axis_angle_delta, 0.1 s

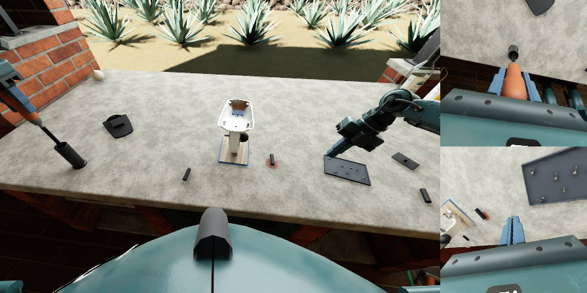R 468 -394 93, 0 38 -93, -44 -83 -34, 2. L 516 530 261, 1 0 -100, -15 -99 0, 34. Base. Camera 109 -2 521, 68 -2 -73, -3 -100 0

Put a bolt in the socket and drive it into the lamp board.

right position: -1.2 5.2 0.2; rotation: 0.36 -0.53 0.77 20.2; gripper: 0.0
left position: -0.1 -0.8 3.6; rotation: 0.00 0.00 -1.00 3.0; gripper: 0.0
